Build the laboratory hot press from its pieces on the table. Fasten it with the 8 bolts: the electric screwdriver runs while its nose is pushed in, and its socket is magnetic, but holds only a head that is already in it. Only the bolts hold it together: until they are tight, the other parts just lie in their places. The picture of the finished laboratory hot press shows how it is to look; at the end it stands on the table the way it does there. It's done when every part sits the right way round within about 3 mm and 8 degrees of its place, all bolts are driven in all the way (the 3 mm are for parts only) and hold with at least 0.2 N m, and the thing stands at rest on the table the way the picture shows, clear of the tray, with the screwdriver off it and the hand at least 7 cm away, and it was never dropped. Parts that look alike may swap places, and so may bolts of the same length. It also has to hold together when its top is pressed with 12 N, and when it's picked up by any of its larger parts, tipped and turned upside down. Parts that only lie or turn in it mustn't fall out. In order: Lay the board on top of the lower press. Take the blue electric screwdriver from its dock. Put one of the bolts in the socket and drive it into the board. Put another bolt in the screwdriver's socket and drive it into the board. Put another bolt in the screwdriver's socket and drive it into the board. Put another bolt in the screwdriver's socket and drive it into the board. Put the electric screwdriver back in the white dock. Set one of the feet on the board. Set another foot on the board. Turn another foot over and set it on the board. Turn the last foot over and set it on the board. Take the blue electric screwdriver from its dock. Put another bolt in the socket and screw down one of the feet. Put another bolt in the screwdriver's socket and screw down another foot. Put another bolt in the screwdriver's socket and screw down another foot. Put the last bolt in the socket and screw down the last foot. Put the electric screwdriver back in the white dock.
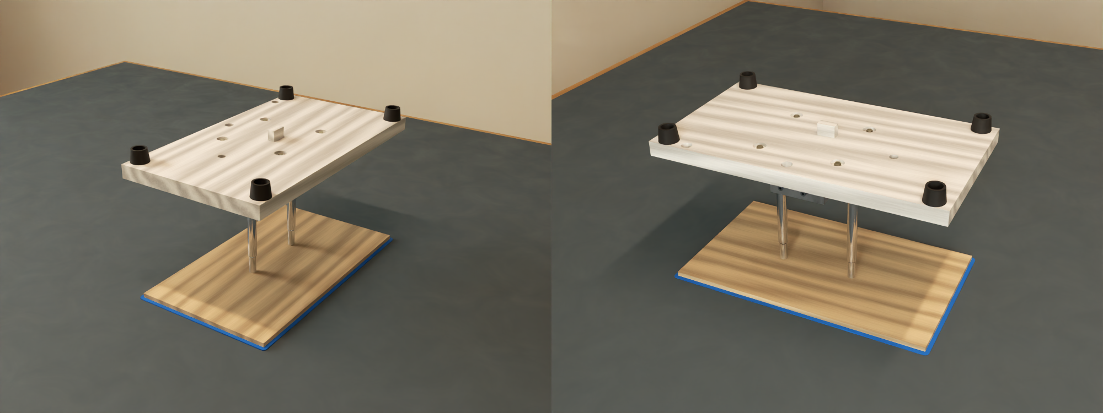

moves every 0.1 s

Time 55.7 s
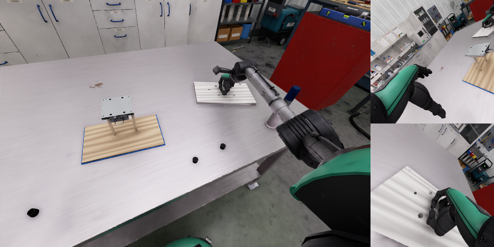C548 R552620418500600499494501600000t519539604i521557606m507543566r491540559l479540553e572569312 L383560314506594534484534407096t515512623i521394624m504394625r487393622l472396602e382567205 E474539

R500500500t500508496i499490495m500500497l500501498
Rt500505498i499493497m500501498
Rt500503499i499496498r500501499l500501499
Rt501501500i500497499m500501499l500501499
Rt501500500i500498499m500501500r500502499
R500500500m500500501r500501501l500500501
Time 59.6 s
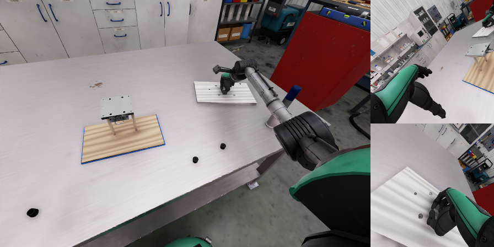C548 R552620418500600499494501600000t518538606i518557608m507545563r490543556l478542551e570570312 L383559314506594534484534407096t515512623i521394624m504394625r487393622l472396602e382567204 E474539

R500495499
R500491500
R500487500
R500488500
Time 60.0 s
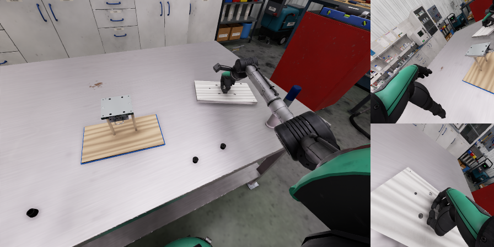C548 R552618418500600498494502600000t518538606i518557608m507545563r490543556l478542551e571570311 L383559314506594534484534407096t515512623i521394624m504394625r487393622l472396602e382566204 E474539

hold
hold
Rt502514491
hold
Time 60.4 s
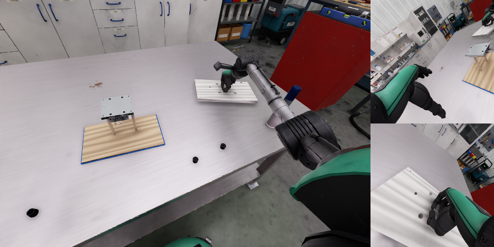C548 R552616418500600498494502600000t518538606i518557608m507545563r490543556l478542551e571570312 L383559314506594534484534407096t515512623i521394624m504394625r487393622l472396602e382566204 E474539

hold
hold
hold
hold
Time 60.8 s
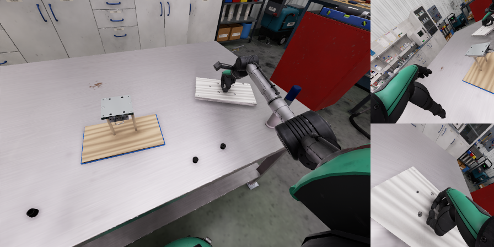C548 R552616418500600498494502600000t519538606i518557608m507545563r490543556l478542551e571570312 L383559314506594534484534407096t515512623i521394624m504394625r487393622l472396602e382567204 E474539

Ri504485488
hold
Rt501515491
hold
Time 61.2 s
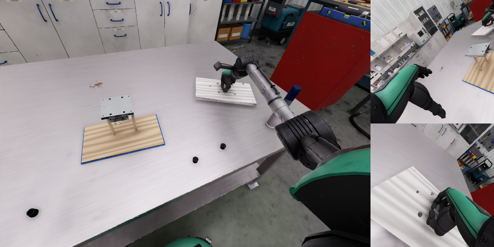C548 R552616418500600498494502600000t519538606i518557608m507545563r490543556l478542551e571570312 L383559314506594534484534407096t515512623i521394624m504394625r487393622l472396602e382567204 E474539

hold
hold
hold
hold
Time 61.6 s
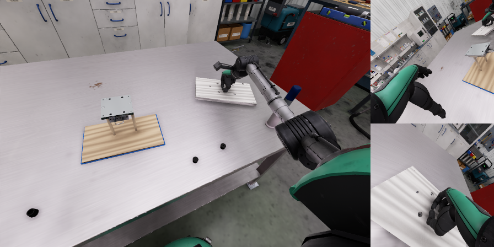C548 R552616418500600498494502600000t519538606i518557608m507545563r490543556l478542551e571570312 L383559314506594534484534407096t515512623i521394624m504394625r487393622l472396602e382567204 E474539

hold
hold
Rt500514491
hold
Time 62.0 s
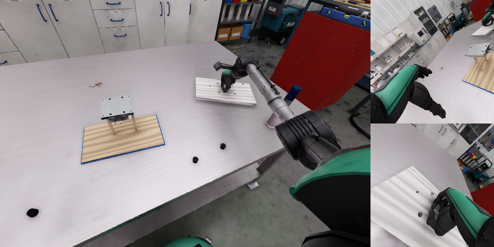C548 R552616418500600498494502600000t519538606i518557608m507545563r490543556l478542551e571570312 L383559314506594534484534407096t515512623i521394624m504394625r487393622l472396602e382567204 E474539

hold
hold
hold
hold
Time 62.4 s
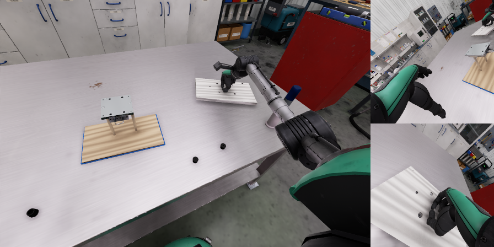C548 R552616418500600498494502600000t518538606i518557608m507545563r490543556l478542551e571570312 L383559314506594534484534407096t515512623i521394624m504394625r487393622l472396602e382567204 E474539

hold
Ri504484488
hold
hold
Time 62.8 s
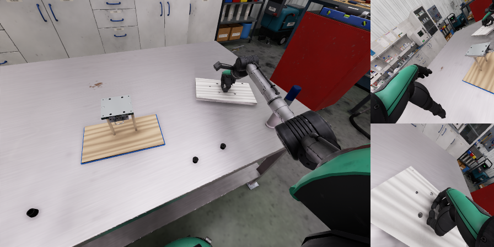C548 R552616418500600498494502600000t518538606i518557608m507545563r490543556l478542551e571570312 L383559314506594534484534407096t515512623i521394624m504394625r487393622l472396602e382567204 E474539

hold
hold
Rt500514492
hold
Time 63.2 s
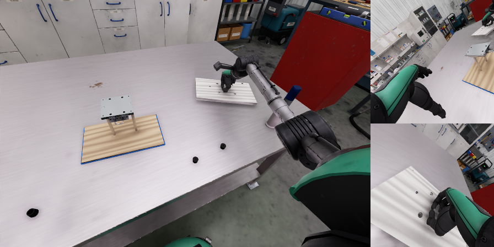C548 R552616418500600498494502600000t518538606i518557608m507545563r490543556l478542551e571570312 L383559314506594534484534407096t515512623i521394624m504394625r487393622l472396602e382567204 E474539

hold
hold
hold
hold
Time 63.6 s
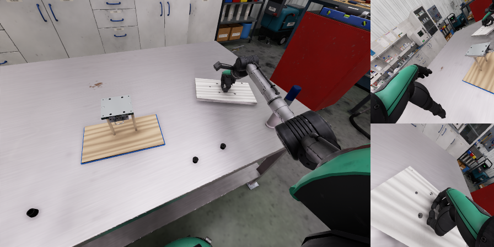C548 R552616418500600498494502600000t518538606i518557608m507545563r490543556l478542551e571570312 L383559314506594534484534407096t515512623i521394624m504394625r487393622l472396602e382567204 E474539

hold
hold
hold
hold
hold
hold
hold
hold
hold
hold
Ri504484487
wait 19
R500493499
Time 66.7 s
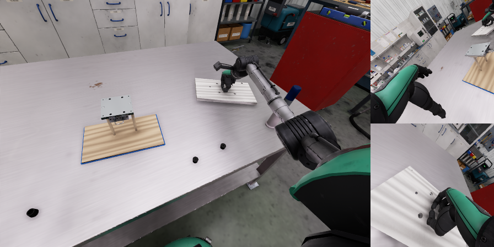C548 R552616418500600498494502600000t518538606i519557608m507545563r490543556l478542551e571570312 L383559314506594534484534407096t515512623i521394624m504394625r487393622l472396602e382567204 E474539

R499488499
R495479496500499500500
R489470493500498500500
R486465490500498500500
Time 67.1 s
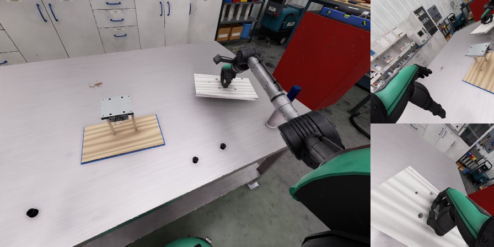C548 R550609417500600498493502600000t518538606i519557608m507545563r490543556l478542551e573569311 L383559314506594534484534407096t515512623i521394624m504394625r487393622l472396602e382567204 E474539

R484464488501498500500
R483464487500498500500
R482464488500498500500
R482464488500498500500
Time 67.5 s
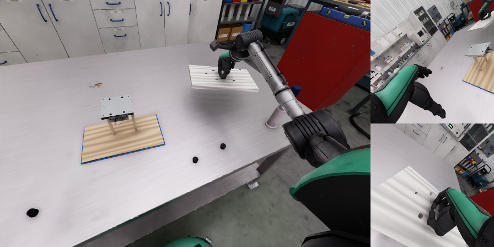C548 R542593411500600500489500599000t518538606i519557608m507545563r490543556l478542551e575568311 L383559314506594534484534407096t515512623i521394624m504394625r487393622l472396602e382567204 E474539

R482465487500498500500
R481465487500498500500
R481466487500497500500
R479469485500497500500
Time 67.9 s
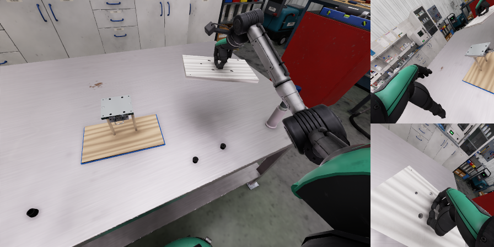C548 R534579406500600500486500599000t518538606i519556608m507545563r490543556l478542551e574565313 L383559314506594534484534407096t515512623i521394624m504394625r487393622l472396602e382567204 E474539

R476473483500498500500
R472480481500498500500
R470486479500497500500
R468492477e494502501
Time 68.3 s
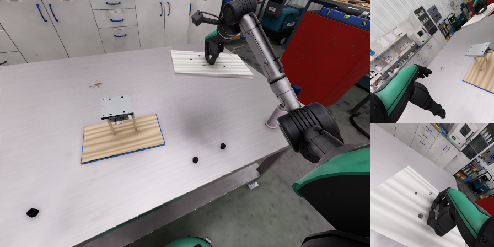C548 R522572398500600501483499598000t517538606i519556608m507545563r490543556l478542551e571565314 L383560314506594534484534407096t515512623i521394624m504394625r487393622l472396602e382567204 E474539

R468496476499498500500
R468498476500498500500
R468499477500497500500
R468499477500497500500
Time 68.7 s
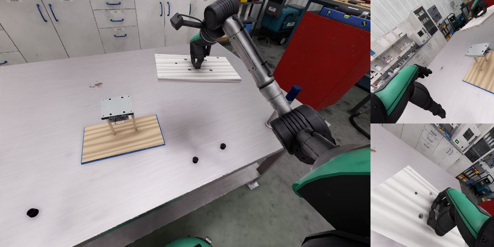C548 R508572388501600501479499598000t517538606i519556608m507545563r490543556l478542551e568568314 L383560314506594534484534407096t515512623i521394624m504394625r487393622l472396602e382567204 E474539

R468499477
R468498477500498500500
R468498477500497500500
R468498477
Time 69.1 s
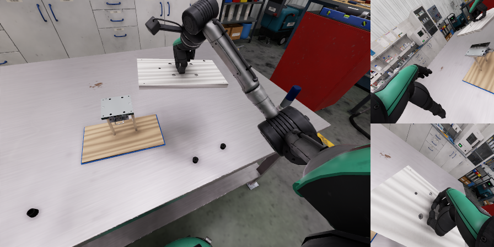C548 R496572379501600501476499597000t517538606i519556608m507545563r490543556l478542551e562570315 L383560314506594534484534407096t515512623i521394624m504394625r487393622l472396602e382567204 E474539

R468498477500498500500
R467498478500497500500
R467498477
R468498477500498500500
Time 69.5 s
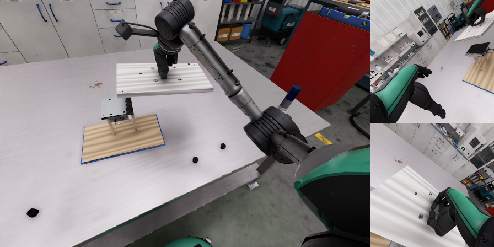C548 R481572369501600501473499596000t517538606i519556608m507545563r490543556l478542551e553571315 L383560314506594534484534407096t515512623i521394624m504394625r487393622l472396602e382567204 E474539

R468498477500498500500
R468498477500498500500
R468498477500497500500
R468497478e479497500
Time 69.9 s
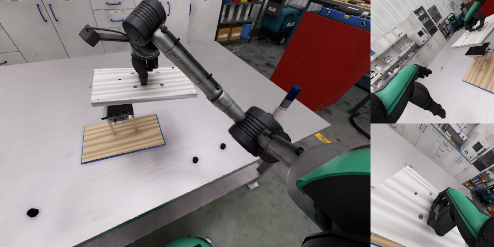C548 R467572359501600501470499595000t517538606i519556608m507545563r490543556l478542551e543572315 L383560314506594534484534407096t515512623i521394624m504394625r487393622l472396602e382567204 E474539

R468498477500498500500
R468498477500498500500
R468499477501498501500
R470501479501498501500
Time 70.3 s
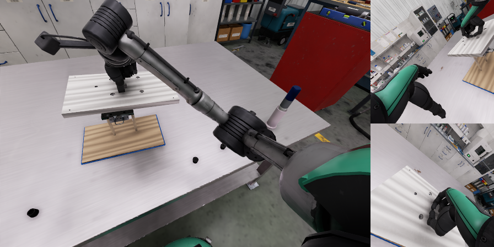C548 R453573350500600502467498595000t517538606i519556608m507545563r490543556l478542551e533571314 L383560314506594534484534407096t515512623i521394624m504394625r487393622l472396602e382567204 E474539

R474505481500498500500e487493501
R482508486500498500500
R490512493
R496512497500499500500e503504499
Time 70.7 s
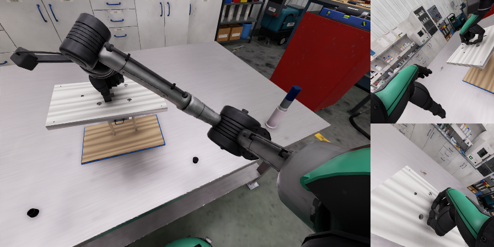C548 R446577345500600502465498594000t517538606i519556608m507545563r490543556l478542551e529570314 L383560314506594534484534407096t515512623i521394624m504394625r487393622l472396602e382567204 E474539

R499509499
R501504500
R501501499
hold
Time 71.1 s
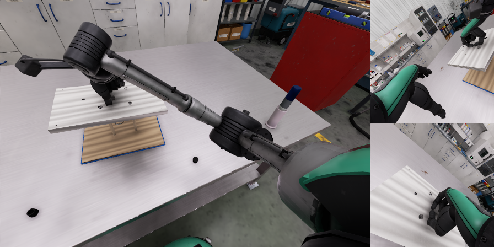C548 R446580345500600502465498594000t517538606i519556608m507545563r490543556l478542551e531571313 L383560314506594534484534407096t515512623i521394624m504394625r487393622l472396602e382567204 E474539

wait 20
Ri504485488
Rt502514491
hold
hold
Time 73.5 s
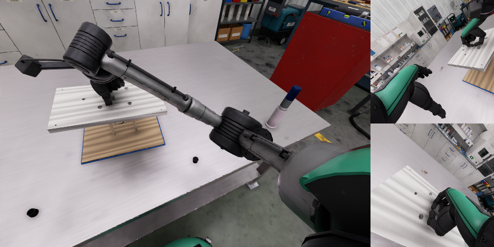C548 R446580345500600502465498594000t517538606i519556607m507545563r490543556l478542551e531571313 L383560314506594534484534407096t515512623i521394624m504394625r487393622l472396602e382567204 E474539

hold
hold
hold
hold
hold
hold
hold
hold
hold
hold
hold
hold
hold
hold
hold
hold
hold
hold
Rt502515491
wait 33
R500499499
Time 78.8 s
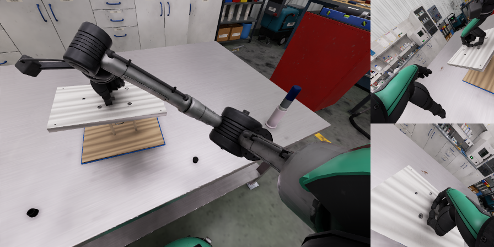C548 R446580345500600502465498594000t517538606i519556607m507545563r490543556l478542551e531571313 L383560314506594534484534407096t515512623i521394624m504394625r487393622l472396602e382567204 E474539

R500501499500500498500
R500503499
R500503499500499498500
R500503499500499497500
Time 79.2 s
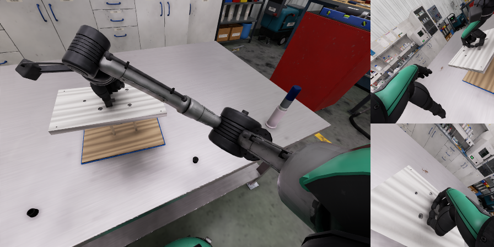C548 R446581344503600502464499593000t517538606i519556607m507545563r490543556l478542551e530571313 L383560314506594534484534407096t515512623i521394624m504394625r487393622l472396602e382567204 E474539

R500502499501500497500
R500502499501500498500
R500502499
R500501500
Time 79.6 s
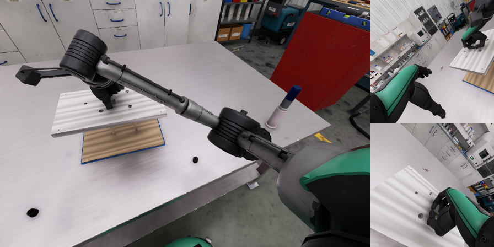C548 R446583344506600503464499593000t518538606i519556607m507545563r490543556l478542551e530571313 L383560314506594534484534407096t515512623i521394624m504394625r487393622l472396602e382567204 E474539

R500500500
R500500500
R500501499
R501501499
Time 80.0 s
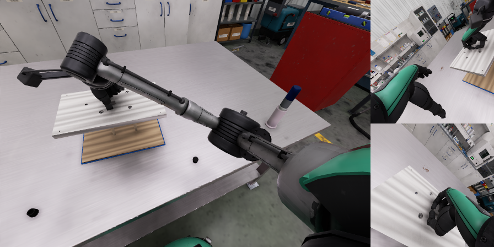C548 R446584344506600503464499593000t518538606i519556607m507545563r490543556l478542551e530571313 L383560314506594534484534407096t515512623i521394624m504394625r487393622l472396602e382567204 E474539

R501501500
R500498500
hold
hold
hold
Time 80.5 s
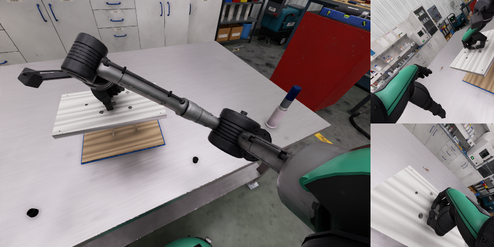C548 R446584344506600503464499593000t518538606i519556607m507545563r490543556l478542551e530571313 L383560314506594534484534407096t515512623i521394624m504394625r487393622l472396602e382567204 E474539

hold
hold
hold
hold
Ri503485489
hold
hold
hold
hold
hold
hold
hold
hold
hold
hold
hold
Rt502515490
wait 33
Ri502486490
hold
hold
Rt503516490
hold
hold
hold
hold
hold
R500499499
R500500499
R501501500
R502501501
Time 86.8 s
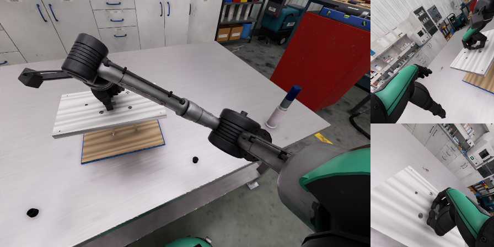C548 R446584345506600503464499593000t518538606i519556607m507545563r490543556l478542551e530571313 L383559314506594534484534407096t515512623i521394624m504394625r487393622l472396602e382567204 E474539

hold
R501501500
R500502499
R499502498
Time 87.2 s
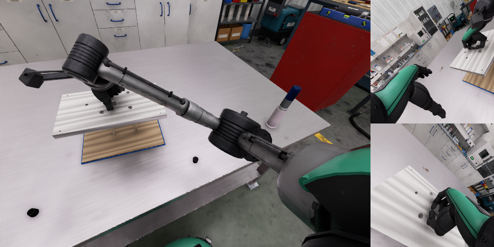C548 R446584345506600503464499593000t518538606i519556607m507545563r490543556l478542551e530571313 L383560314506594534484534407096t515512623i521394624m504394625r487393622l472396602e382567204 E474539

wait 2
R500501500
R501501500
hold
R501501500
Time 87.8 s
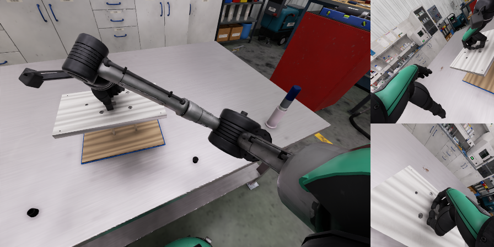C548 R446584345506600503464499593000t518538606i519556607m507545563r490543556l478542551e530571313 L383560314506594534484534407096t515512623i521394624m504394625r487393622l472396602e382567205 E474539

hold
hold
Re490517485
hold
hold
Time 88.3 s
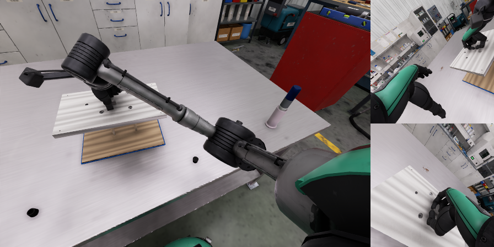C548 R446584345506600503464499593000t518538606i519556607m507545563r490543556l478542551e527576309 L383560314506594534484534407096t515512623i521394624m504394625r487393622l472396602e382567205 E474539

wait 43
Ri503486491
hold
hold
hold
hold
hold
hold
R501502500t502509494i502492495
Rt500501500i500499500
Rt500499500i500501500
Rt499498500i499502500
Rt500497500i500502500
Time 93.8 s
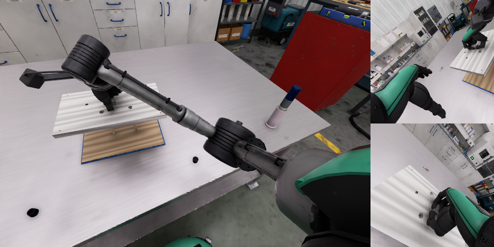C548 R446584345506600503464499593000t518537606i519558607m507545563r490543556l478542551e527576309 L383559314506594534484534407096t515512623i521394624m504394625r487393622l472396602e382567205 E474539

Rt500497500i499503500
Rt500491501i499509501m500499504r500498502l500499501
Ri499511501m500500506r500499504l500500503
Rt500493502i499510501m500500506r500499503l500499503
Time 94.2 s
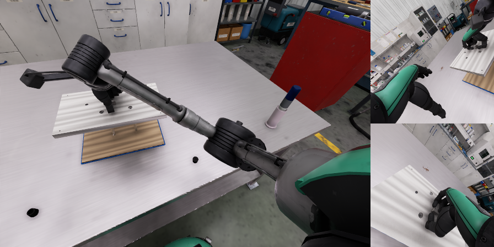C548 R446584345506600503464499593010t518529606i518565607m507544567r490542558l478541553e527576309 L383559314506594534484534407096t515512623i521394624m504394625r487393622l472396602e382567205 E474539

Rt500495501i499507501m500500506r500497504l501497504
Rm500499505r500499505l501498504
Rt499498499i499503500r500500505l500499505
Rt500504498i500497499l500500502
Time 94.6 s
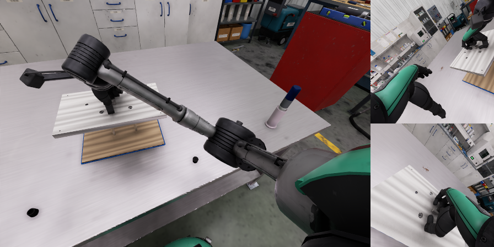C548 R446584345506600503464499593017t517526606i517571607m507543573r490540564l479539558e527576309 L383559314506594534484534407096t515512623i521394624m504394625r487393622l472396602e382567205 E474539

Rt500509497i501492498m500500497r500500499l500501499
Rt501514496i502487496r500500497l501500497
Rt501512496i502488496m500500497l501500497
R500496500t500492503i499504503m500500502r500500502l500500502
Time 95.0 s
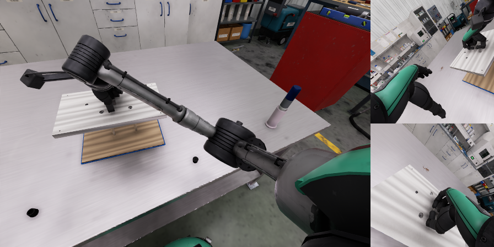C548 R446585344506600503464499593000t518537603i519559603m507543570r490540563l479539556e528576309 L383559314506594534484534407096t515512623i521394624m504394625r487393622l472396602e382567204 E474539

R500489500t499488503r500500502e501489508
R500482500t499489503i498508503r500500502e502482513
R501478500t500497501i500503501m499500502r500500502l500500501e501479514
R501478500e501479513
